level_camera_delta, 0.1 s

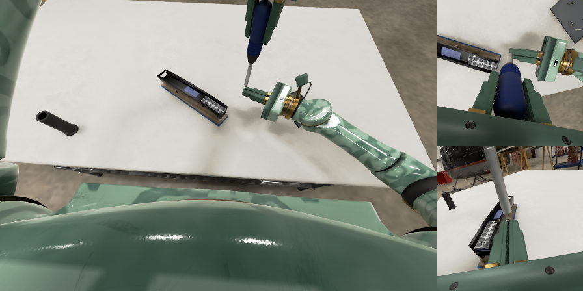R 90 372 329, -87 8 48, 48 0 88, 2. L 84 202 335, 0 100 0, 83 0 -56, 32. Base. Camera 485, 0 93 36, 100 0 0

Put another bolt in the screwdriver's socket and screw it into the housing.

R500500500500500500498 L498503498500500500468
